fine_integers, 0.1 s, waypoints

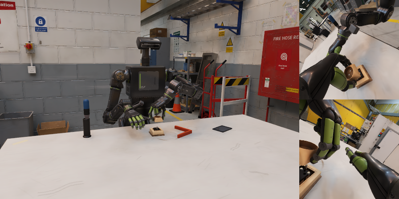R 522 -200 55, 46 19 -86, 88 -4 46, 0, tips 65 96 80, 23 81 105, 5 84 111, -14 79 106, -31 68 91. L 473 -78 101, 0 1 -100, 10 99 1, 46, tips 15 -16 124, 24 -78 125, 7 -77 125, -10 -42 58, -21 -41 53. Base. Camera 1666 -576 468, -92 34 -19, 35 94 1
52178,-20041,5470,20133,20235,7105,0,6469,9557,7963,2326,8075,10511,526,8426,11075,-1352,7875,10595,-3145,6836,9125,47262,-7791,10147,-1603,-31362,-161,4634,1521,-1597,12443,2373,-7784,12523,670,-7677,12531,-979,-4231,5799,-2123,-4057,5294,0,0,0

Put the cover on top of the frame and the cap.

52133,-20036,5533,20131,20236,7105,0,6566,9555,8011,2358,8111,10510,529,8438,11079,-1354,7865,10593,-3153,6845,9129,47262,-7791,9747,-1661,-31371,-145,3200,1545,-2174,12379,2352,-7511,12452,651,-7365,12492,-1003,-4167,5838,-2063,-3965,5355,-3,-66,-2
